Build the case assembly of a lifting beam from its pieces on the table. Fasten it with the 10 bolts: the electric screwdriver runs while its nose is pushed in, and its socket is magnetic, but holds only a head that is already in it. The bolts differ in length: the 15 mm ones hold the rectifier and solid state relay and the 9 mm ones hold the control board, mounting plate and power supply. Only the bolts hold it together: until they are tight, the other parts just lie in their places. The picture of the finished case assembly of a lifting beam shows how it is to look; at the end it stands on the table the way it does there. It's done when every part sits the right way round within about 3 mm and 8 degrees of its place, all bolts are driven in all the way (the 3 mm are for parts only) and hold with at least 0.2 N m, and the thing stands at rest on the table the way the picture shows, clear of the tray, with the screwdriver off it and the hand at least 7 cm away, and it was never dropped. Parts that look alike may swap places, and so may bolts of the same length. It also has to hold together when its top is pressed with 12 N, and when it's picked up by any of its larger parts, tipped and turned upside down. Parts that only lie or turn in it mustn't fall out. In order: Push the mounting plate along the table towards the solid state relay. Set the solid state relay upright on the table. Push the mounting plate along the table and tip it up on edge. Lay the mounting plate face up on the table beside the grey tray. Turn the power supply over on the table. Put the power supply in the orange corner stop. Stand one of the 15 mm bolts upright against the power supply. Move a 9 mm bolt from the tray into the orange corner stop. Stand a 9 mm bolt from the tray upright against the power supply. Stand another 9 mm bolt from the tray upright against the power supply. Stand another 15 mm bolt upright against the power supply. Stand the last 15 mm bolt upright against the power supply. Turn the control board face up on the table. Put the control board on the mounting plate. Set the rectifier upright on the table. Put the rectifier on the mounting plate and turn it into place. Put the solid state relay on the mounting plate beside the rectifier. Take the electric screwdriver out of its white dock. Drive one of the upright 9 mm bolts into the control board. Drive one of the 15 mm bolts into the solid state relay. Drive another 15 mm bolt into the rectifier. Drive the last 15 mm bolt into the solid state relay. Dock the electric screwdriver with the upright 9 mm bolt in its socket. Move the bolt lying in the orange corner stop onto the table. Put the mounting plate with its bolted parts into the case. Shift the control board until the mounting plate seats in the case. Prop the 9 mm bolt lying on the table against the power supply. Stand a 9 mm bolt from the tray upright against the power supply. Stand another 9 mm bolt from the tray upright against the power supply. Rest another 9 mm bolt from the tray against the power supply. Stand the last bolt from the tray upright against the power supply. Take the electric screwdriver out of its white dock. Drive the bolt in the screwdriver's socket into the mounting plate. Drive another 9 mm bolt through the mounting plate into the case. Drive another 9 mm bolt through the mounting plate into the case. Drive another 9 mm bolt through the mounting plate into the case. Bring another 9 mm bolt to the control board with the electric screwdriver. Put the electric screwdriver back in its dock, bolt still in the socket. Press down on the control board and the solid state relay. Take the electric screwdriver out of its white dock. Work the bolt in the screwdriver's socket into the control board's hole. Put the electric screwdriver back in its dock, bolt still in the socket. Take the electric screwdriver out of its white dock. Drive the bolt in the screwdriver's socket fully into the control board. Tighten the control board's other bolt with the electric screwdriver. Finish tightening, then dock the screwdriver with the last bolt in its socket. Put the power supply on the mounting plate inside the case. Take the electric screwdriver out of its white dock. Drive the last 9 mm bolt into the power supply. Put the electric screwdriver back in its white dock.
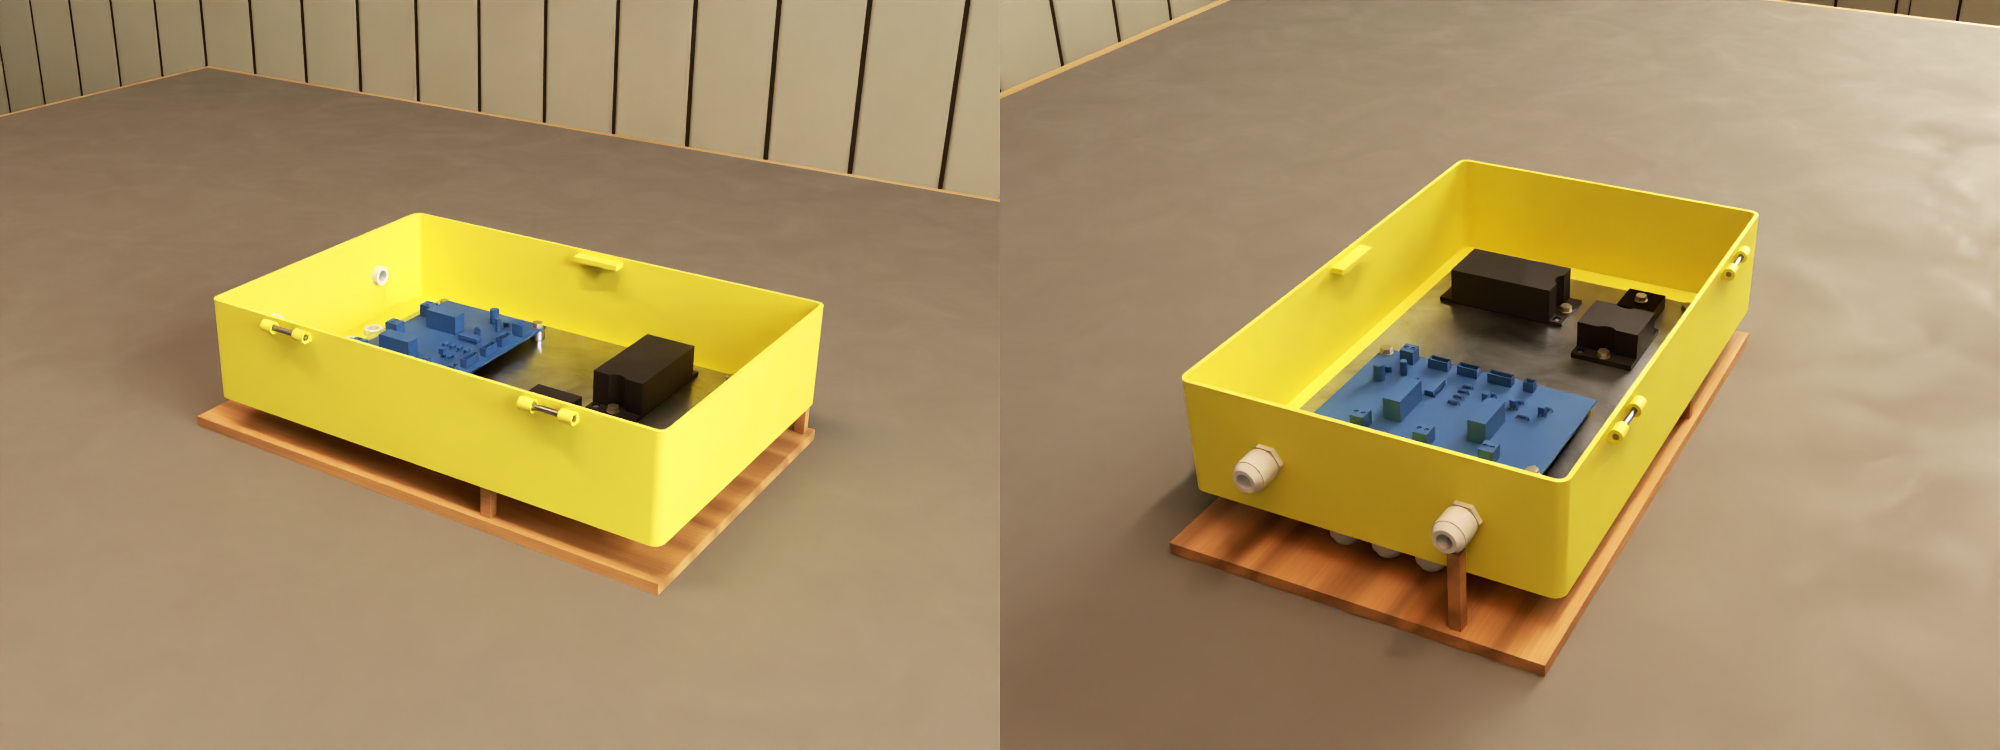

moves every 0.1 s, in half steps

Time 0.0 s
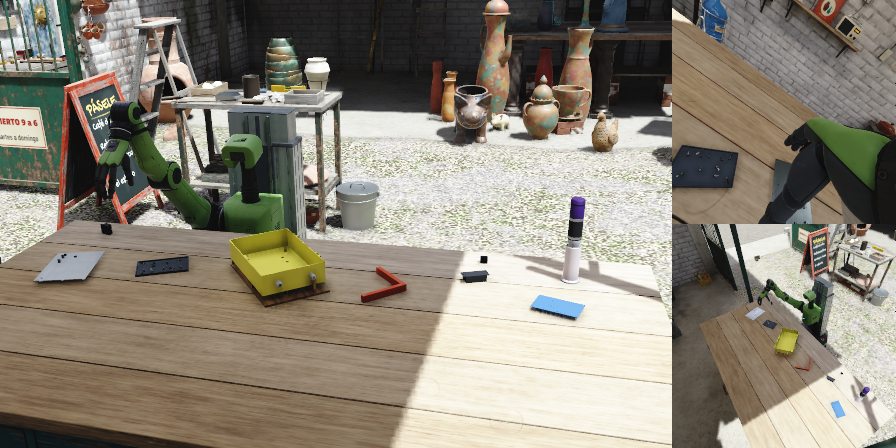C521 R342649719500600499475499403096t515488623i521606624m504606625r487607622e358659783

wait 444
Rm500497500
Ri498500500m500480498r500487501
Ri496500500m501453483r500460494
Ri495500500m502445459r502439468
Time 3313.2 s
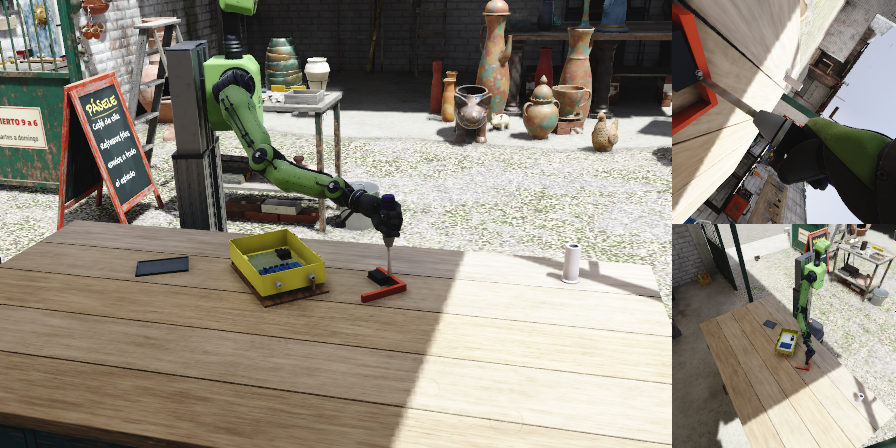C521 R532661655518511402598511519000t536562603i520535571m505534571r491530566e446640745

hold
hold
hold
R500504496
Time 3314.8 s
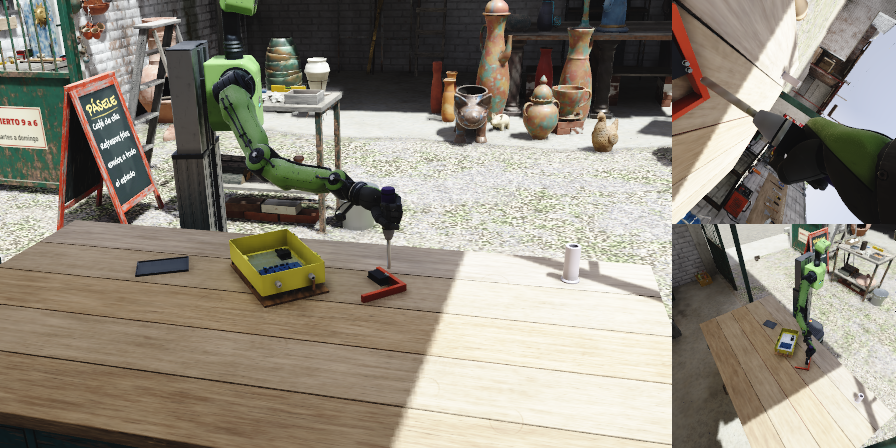C521 R532656655516510402598512518000t536562603i520535571m505534571r491530566e444639743

hold
hold
hold
R500498504
Rt499504498
Ri502512486
Rt498505497
hold
Rt499503498
hold
hold
Ri503511486
hold
hold
Rt498503499
hold
hold
hold
Ri502512486
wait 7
Ri501512486
hold
hold
hold
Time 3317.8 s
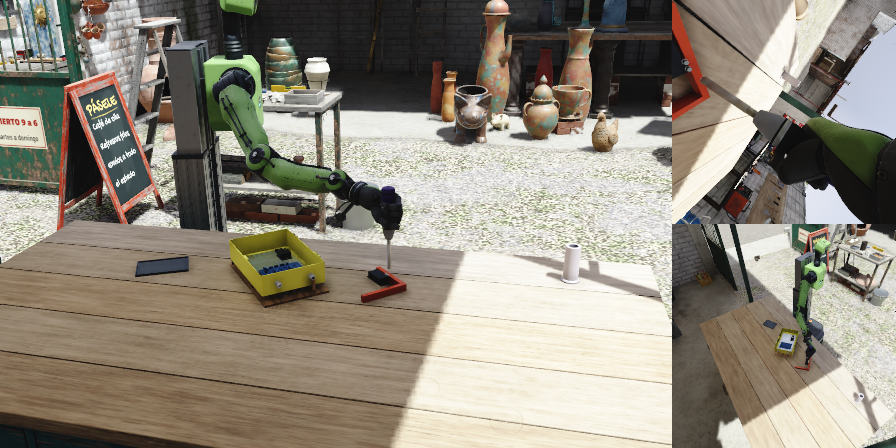C521 R532656655516510402598512518000t535563603i519535571m505534571r491530566e444639743

hold
Rt498504498
Rt498505497
hold
Rt499503498i502512486
Rt498503498
hold
Rt499503499
Rr499512489
Rt499502499
Ri503511486
hold
Rr499511488
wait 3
Ri502511486r499511487
hold
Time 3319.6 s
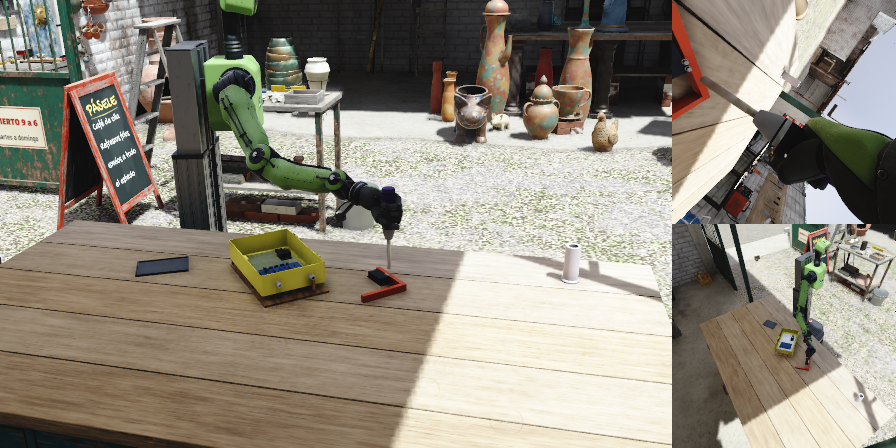C521 R532656655516510402598512518000t536562603i520535571m506534570r491530566e444639743

hold
hold
hold
Rm500509486
hold
Ri501511486
hold
hold
hold
hold
Rm500509487
hold
hold
Ri502511486
Rr499511487
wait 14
R498500505503500501500
R498504505504504505500
R498508505505504506500m500509488
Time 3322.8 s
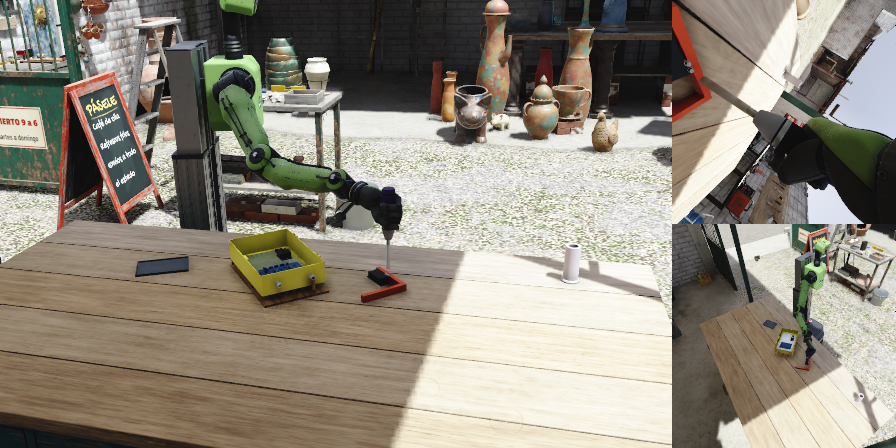C521 R532656655514511402598513516000t536562603i519535571m505534571r491530566e444639743

R500514504
R500516504
R501514506
R501510506502498499500r498511486
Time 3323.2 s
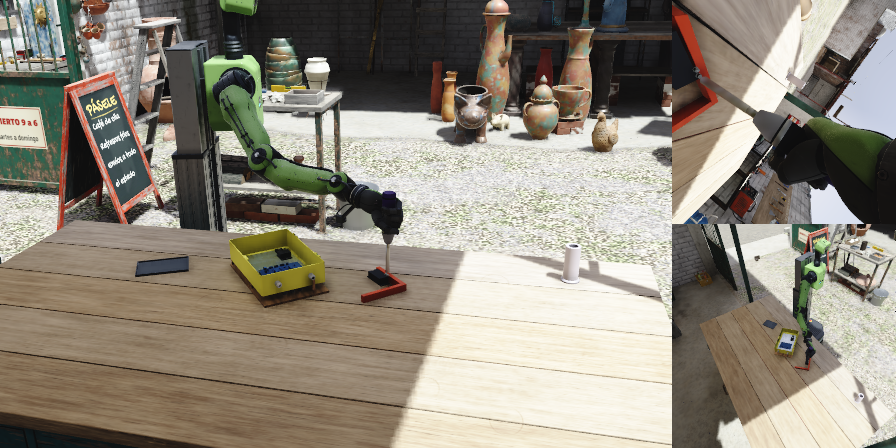C521 R532659655514512402598514516000t536562603i519535571m505535572r491530566e445640744

R501508506
R500506504m500508486
R500504504r499511487
hold
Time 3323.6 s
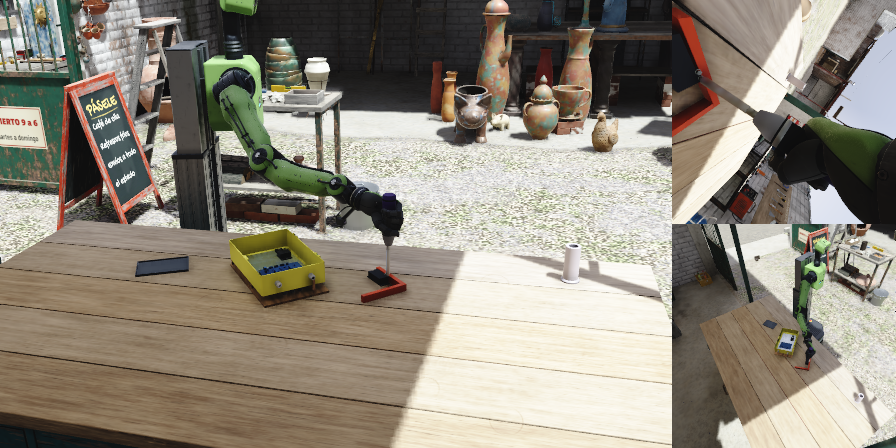C521 R532660655515512402598514517000t536562603i519535571m505535571r491530566e446640744

hold
hold
Rm501508486
hold
hold
Rm500508485
hold
Ri503511486
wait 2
Ri502511486
R500502504r499511488
R500504504
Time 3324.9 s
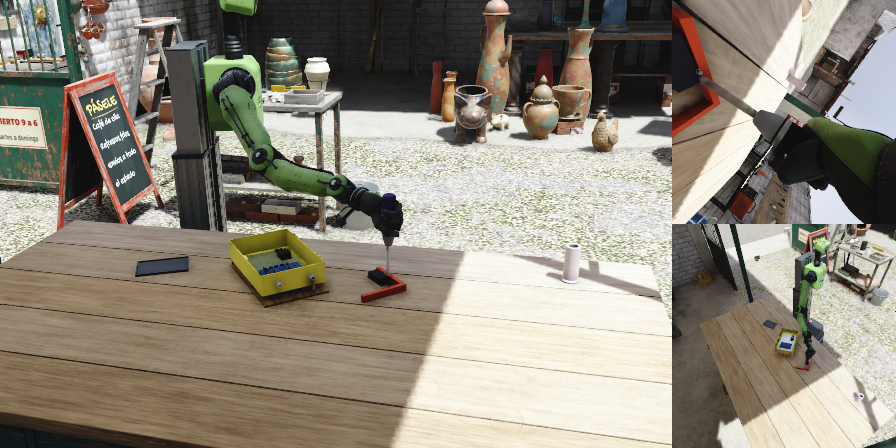C521 R532661655515512402598514517000t536562603i520535571m505535571r491530566e446640744

R499502503
R500500500
hold
R500502500
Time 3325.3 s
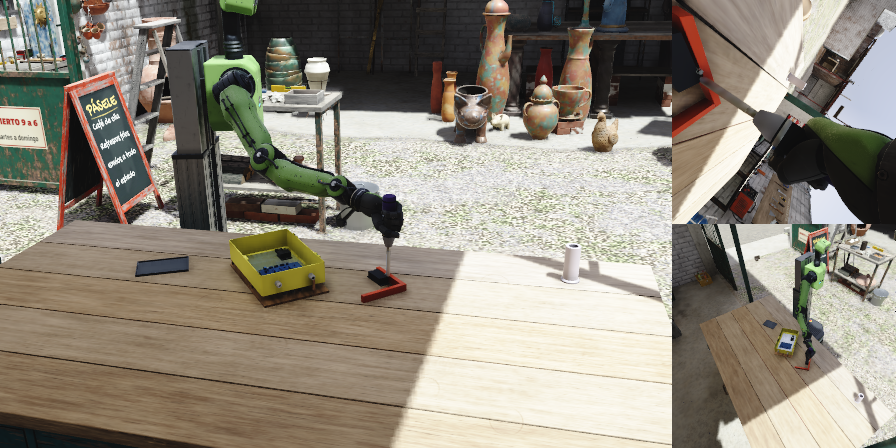C521 R532661654515512402598514516000t536562603i520535571m505535571r491530566e447639745

R500502500
R500504500m501508484
hold
R499504503i501511486
